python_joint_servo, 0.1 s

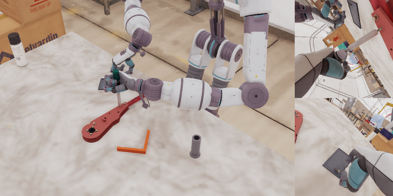R joints 4 53 -38 135 -4 -94 96, 378 -288 802, 0 0 -100, 75 -67 0, 5, tips 24 40 133, 26 76 135, 8 54 93. L joints 33 26 -51 103 -66 14 12, 631 -144 962, 88 -48 3, 48 88 -6, 0, tips 47 -77 128, 30 -52 80, 7 -50 80. Torso joints 547. Base. Camera 1337 900 1970, -52 -54 -66, -70 71 -3
right.servo_j([0.076, 0.925, -0.660, 2.352, -0.064, -1.647, 1.672])
right.gripper.move(0.005)
right.move_thumb(0.024, 0.040, 0.133)
right.move_index(0.026, 0.076, 0.135)
right.move_middle(0.008, 0.054, 0.093)
left.servo_j([0.576, 0.462, -0.892, 1.805, -1.158, 0.242, 0.207])
left.gripper.move(0.000)
left.move_thumb(0.047, -0.077, 0.128)
left.move_index(0.030, -0.052, 0.080)
left.move_middle(0.007, -0.050, 0.080)
torso.move(0.547)
base.move(0.000, 0.000, 0.000)

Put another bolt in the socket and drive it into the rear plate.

right.move_index(0.026, 0.077, 0.135)
left.servo_j([0.576, 0.462, -0.894, 1.800, -1.157, 0.242, 0.209])
left.move_thumb(0.046, -0.080, 0.126)
left.move_index(0.031, -0.059, 0.073)
left.move_middle(0.007, -0.050, 0.078)
